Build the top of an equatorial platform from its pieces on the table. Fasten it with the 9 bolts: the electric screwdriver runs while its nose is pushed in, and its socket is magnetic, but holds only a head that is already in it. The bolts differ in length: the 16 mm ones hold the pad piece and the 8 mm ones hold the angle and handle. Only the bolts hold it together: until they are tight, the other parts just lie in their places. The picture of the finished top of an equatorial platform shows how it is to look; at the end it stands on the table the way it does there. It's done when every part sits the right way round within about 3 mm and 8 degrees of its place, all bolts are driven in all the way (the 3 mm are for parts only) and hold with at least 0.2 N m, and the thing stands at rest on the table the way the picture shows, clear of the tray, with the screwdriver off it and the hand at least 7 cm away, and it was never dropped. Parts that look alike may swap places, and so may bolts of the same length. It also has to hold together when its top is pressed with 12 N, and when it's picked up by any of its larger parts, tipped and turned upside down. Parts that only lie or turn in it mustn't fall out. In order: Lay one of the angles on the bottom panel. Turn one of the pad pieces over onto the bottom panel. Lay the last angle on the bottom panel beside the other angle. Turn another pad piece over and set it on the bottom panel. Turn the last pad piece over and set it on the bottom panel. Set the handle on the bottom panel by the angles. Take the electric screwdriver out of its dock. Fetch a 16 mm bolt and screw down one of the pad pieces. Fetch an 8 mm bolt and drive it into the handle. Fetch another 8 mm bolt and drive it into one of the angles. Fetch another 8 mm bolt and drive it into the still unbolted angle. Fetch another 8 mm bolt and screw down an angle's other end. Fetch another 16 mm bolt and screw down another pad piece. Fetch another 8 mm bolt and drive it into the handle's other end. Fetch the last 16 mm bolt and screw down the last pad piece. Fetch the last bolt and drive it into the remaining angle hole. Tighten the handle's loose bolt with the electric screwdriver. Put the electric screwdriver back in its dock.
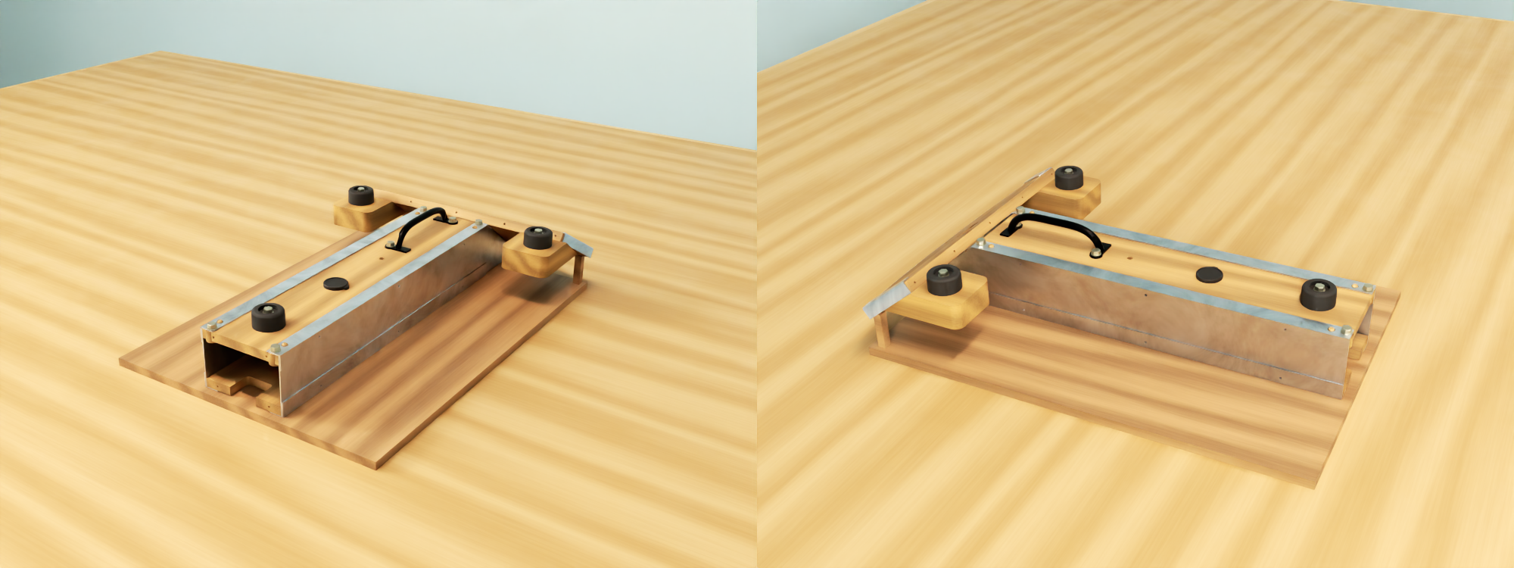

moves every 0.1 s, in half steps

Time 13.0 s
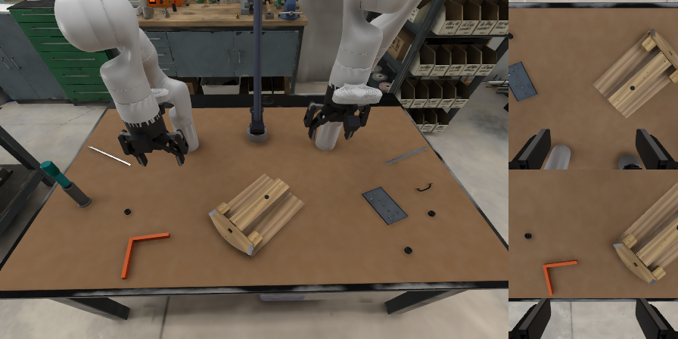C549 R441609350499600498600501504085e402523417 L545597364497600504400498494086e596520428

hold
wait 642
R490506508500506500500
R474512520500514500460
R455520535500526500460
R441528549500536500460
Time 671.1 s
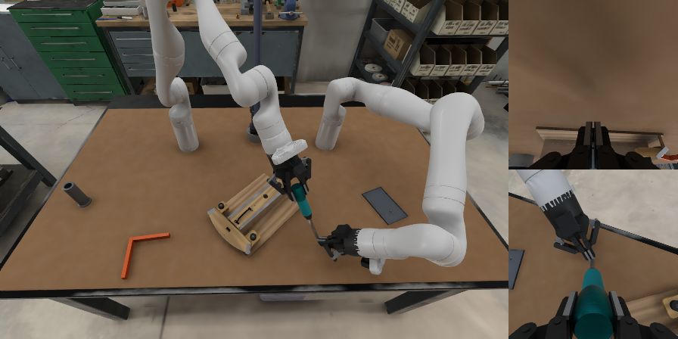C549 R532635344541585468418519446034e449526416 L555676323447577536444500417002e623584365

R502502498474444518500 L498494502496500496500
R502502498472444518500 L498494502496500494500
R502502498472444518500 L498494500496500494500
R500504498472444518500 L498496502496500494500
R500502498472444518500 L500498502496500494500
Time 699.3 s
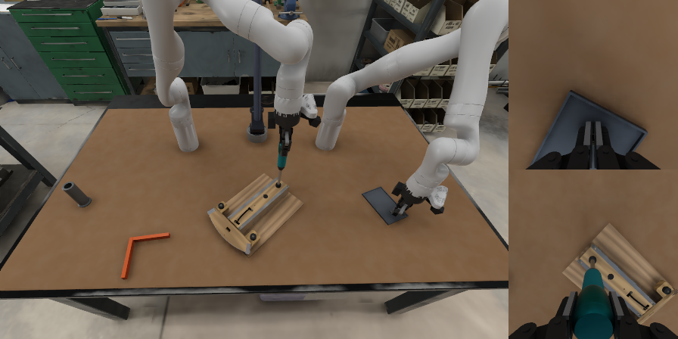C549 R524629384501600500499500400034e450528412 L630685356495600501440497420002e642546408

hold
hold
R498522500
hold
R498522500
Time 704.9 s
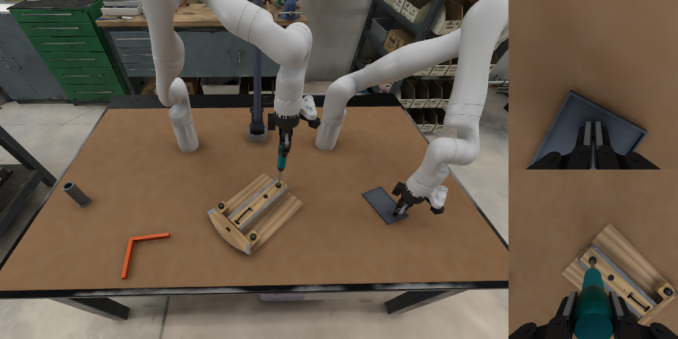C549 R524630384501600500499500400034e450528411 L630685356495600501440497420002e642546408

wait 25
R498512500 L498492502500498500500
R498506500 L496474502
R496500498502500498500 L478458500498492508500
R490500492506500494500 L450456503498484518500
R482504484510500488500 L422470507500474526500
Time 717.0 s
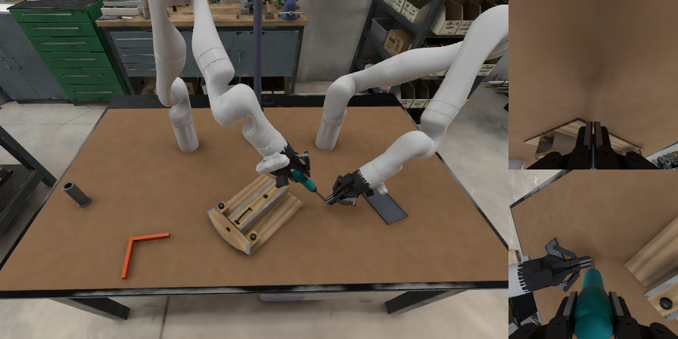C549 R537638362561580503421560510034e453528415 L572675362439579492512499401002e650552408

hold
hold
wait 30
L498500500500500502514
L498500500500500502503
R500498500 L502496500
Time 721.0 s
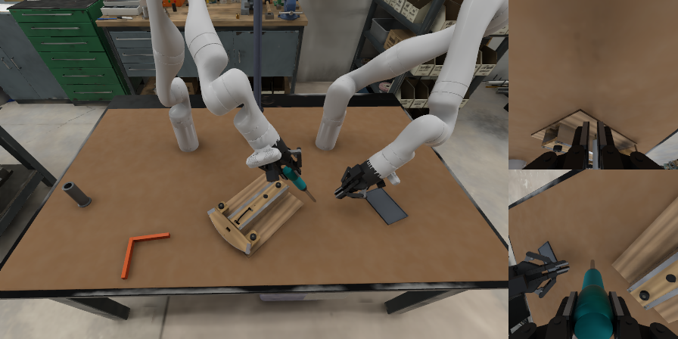C549 R527632360553585501416553510034e450525419 L578662362446584492512499401008e644542417

R444474483498500520500 L536416499503500466500
R444474483498500522500 L538414497503500462500
R442476483498500520500 L538416495503500462500
R444476483498500520500 L532426495503502466500
R446478481498500520500 L526442498504502474500
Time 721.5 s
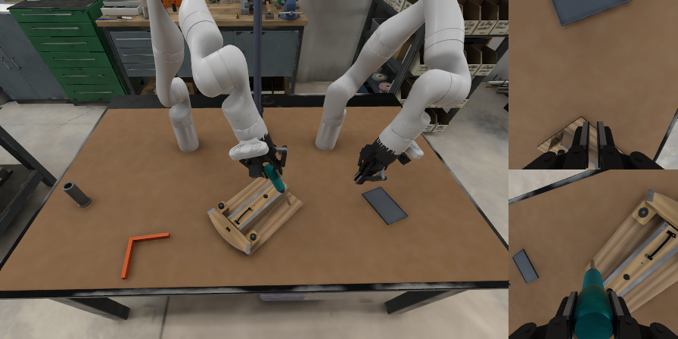C549 R512626356536593500407536510034e449523423 L587640361475597494511497401008e616523431

R448482483498500520500 L518460498504500482500
R446484481496500522500 L512474498502500486500
R446486483498498522500 L508484498502500490500
R446488481498500520500 L506490498
R446492483498500520500 L502496500502500498500
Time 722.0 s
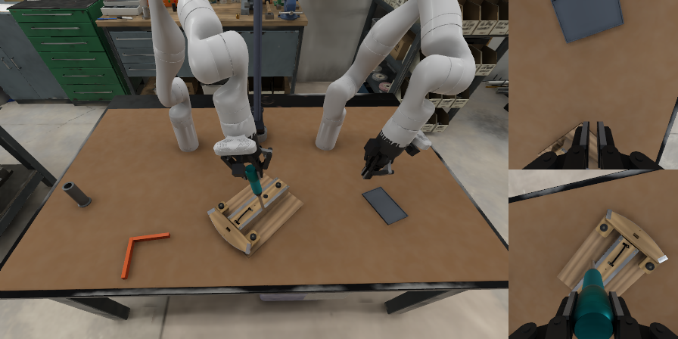C549 R497623351518598499402518509034e451524423 L589634361484599495512497401008e610520434

R448494483498500520500e518506498
R448496483498500520500
R450500483498500520500
R462506485498500516500
R476514490500500512500
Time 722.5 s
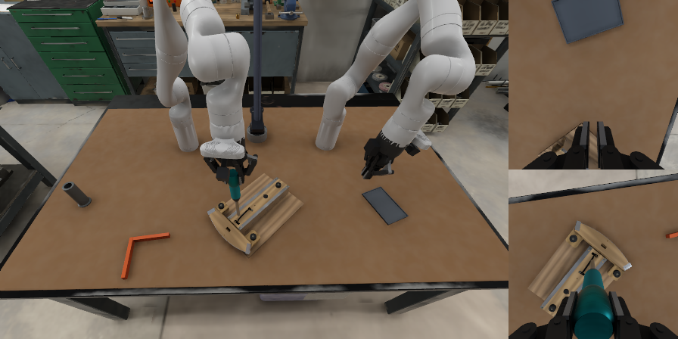C549 R485623347502600497400502509034e454525422 L589634361484599496512498401008e610520433

R486522496
R494522498
R498518500
R500510500
R500504500
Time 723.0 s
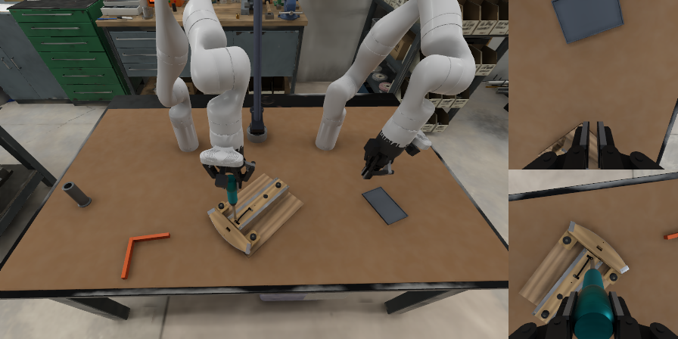C549 R484628346500600497400500509034e455526420 L589634361484599496512498401008e610520433

hold
hold
R500498500
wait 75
R500500498
R502500494
R500500494500500498500
R500500496
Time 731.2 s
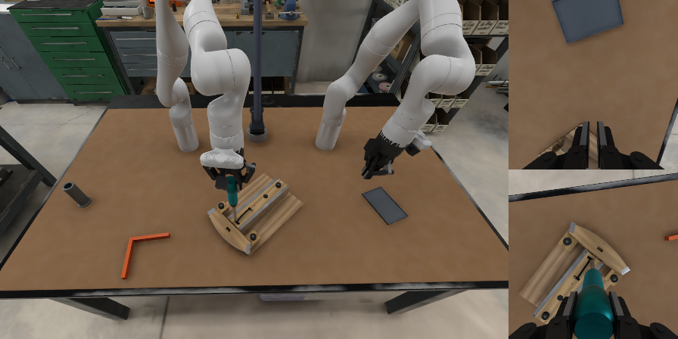C549 R484628345501600498400501509034e456527419 L589634361484599496512498401008e610520433

hold
hold
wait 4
R500502500
R500504500
R500506502
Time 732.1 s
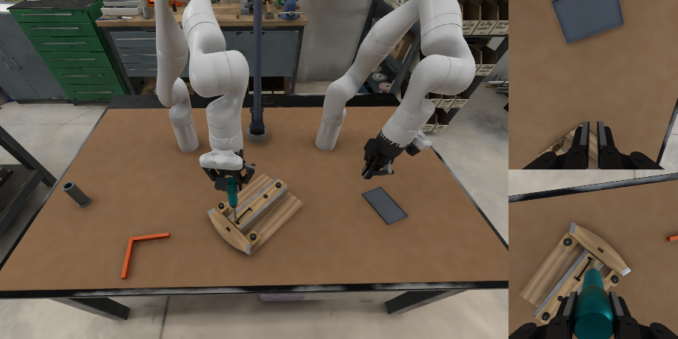C549 R484629345501600497400501509034e456527419 L589634361484599496512498401008e610520433

R500504500
R500506500
hold
R500504500
hold
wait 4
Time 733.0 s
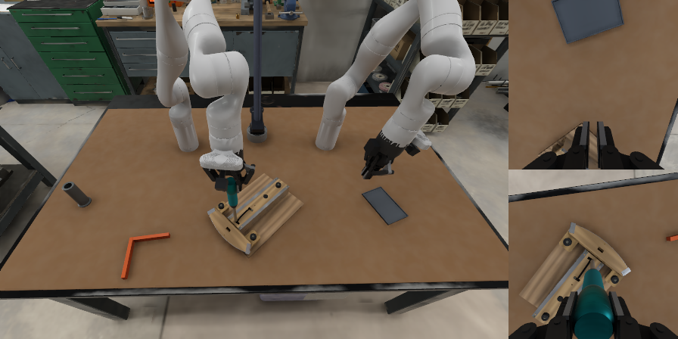C549 R484629345501600497400501509034e456527419 L589634361484599496512498401008e610520433

Re488498492
hold
hold
R500502500500500500500
R498500502
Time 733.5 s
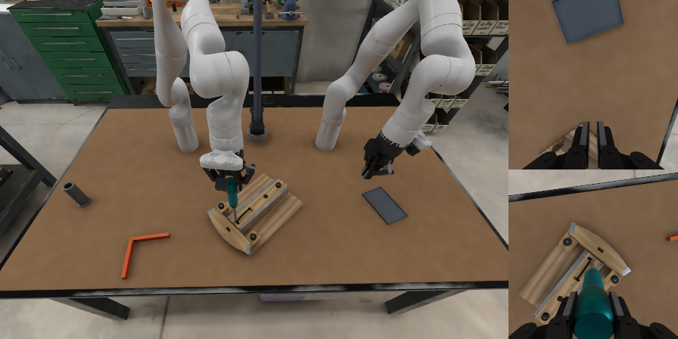C549 R484629345501600497400501509034e454526418 L589634361484599496512498401008e610520433

R498500504
R496500504
R498500504
R496500504
hold
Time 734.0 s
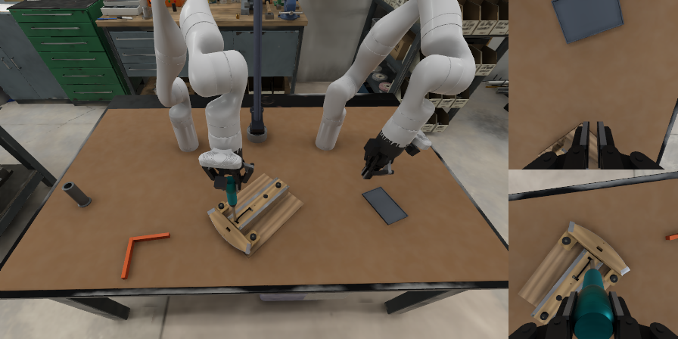C549 R483629346501600497400501509034e453526419 L589634361484599496512498401008e610520433

R498500502
hold
hold
R500496500
hold
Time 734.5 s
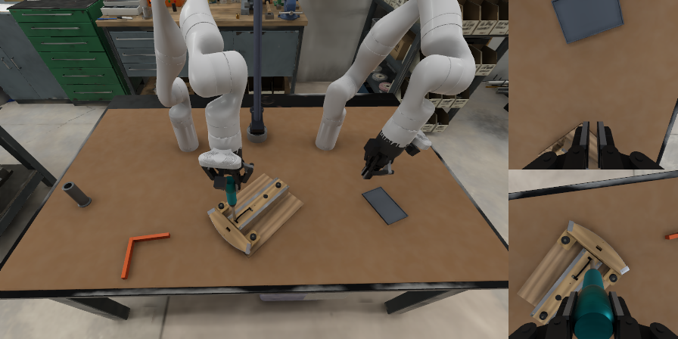C549 R483629347501600497400501509034e453526419 L589634361484599496512498401008e610520433

hold
hold
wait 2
R500502500
R500504500
R502502500
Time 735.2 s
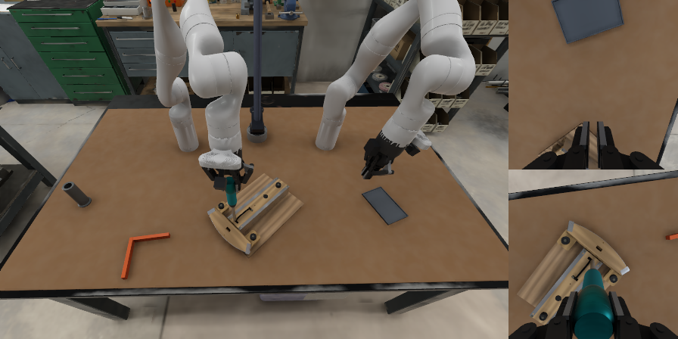C549 R483630346501600497400501509034e453526419 L589634361484599496512498401008e610520433

hold
R502500500
hold
hold
hold
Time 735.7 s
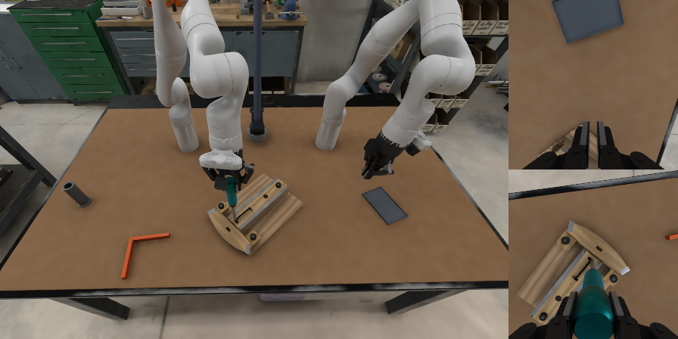C549 R484630346500600497400501509034e454526419 L589634361484599496512498401008e610520433

hold
hold
hold
hold
hold
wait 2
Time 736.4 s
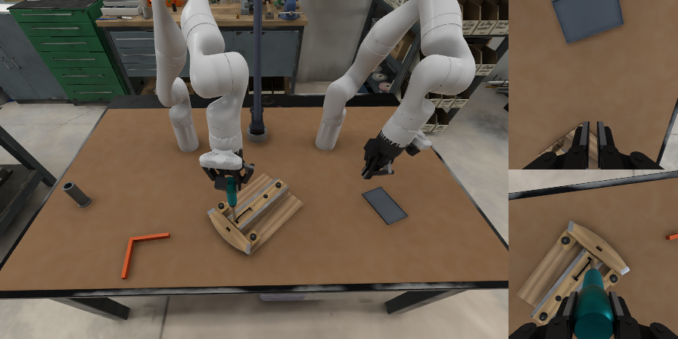C549 R484630346500600497400501509034e454526419 L589634361484599496512498401008e610520433

hold
hold
hold
hold
hold
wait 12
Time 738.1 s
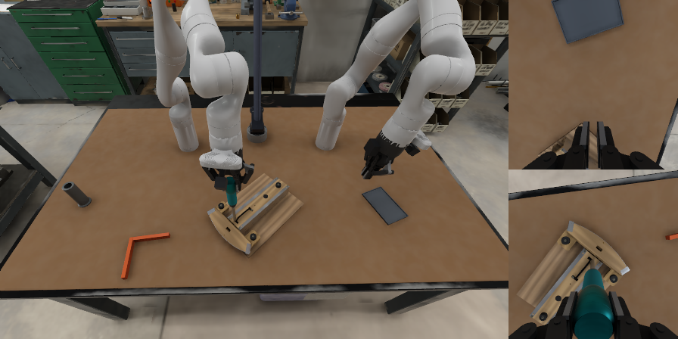C549 R484630346500600497400501509034e454526419 L589634361484599496512498401008e610520433

hold
hold
hold
hold
hold
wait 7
